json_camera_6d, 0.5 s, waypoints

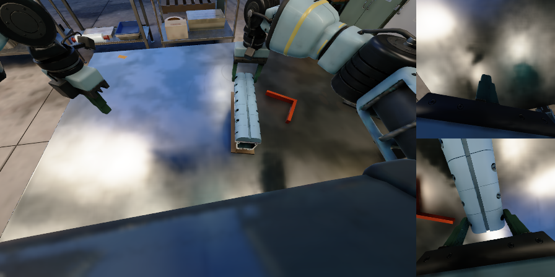R 146 -241 556, 0 54 84, -100 -7 5, 76. L -296 -86 397, 1 52 85, 93 30 -19, 0. Base. Camera 1206, 0 -52 -85
{"right": {"position": [0.146, -0.241, 0.556], "rotation": [-0.085, 0.840, -0.537, -0.996, -0.071, 0.046], "gripper": 0.076}, "left": {"position": [-0.296, -0.086, 0.397], "rotation": [0.358, -0.799, 0.484, 0.934, 0.301, -0.193], "gripper": 0.000}, "base": [0.000, 0.000, 0.000]}

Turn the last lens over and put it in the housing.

{"right": {"position": [0.146, -0.240, 0.558], "rotation": [-0.084, 0.835, -0.544, -0.996, -0.070, 0.047], "gripper": 0.093}, "left": {"position": [-0.296, -0.086, 0.397], "rotation": [0.358, -0.799, 0.484, 0.934, 0.301, -0.193], "gripper": 0.000}, "base": [0.000, 0.000, 0.000]}
